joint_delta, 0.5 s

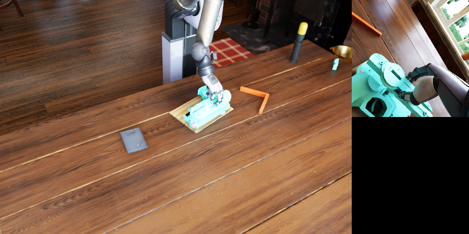R joints 136 -10 -29 110 -88 36 79, 501 -249 103, -11 -3 -99, 98 18 -11, 26, tips 12 19 104, 20 57 106, 5 57 105, -8 36 47. Torso joints 698. Base. Camera 1274 -870 884, -64 38 -67, 50 87 1

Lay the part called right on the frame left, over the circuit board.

R485507507497523492476485t502521494i499490497m499492497r500500500 B500500500
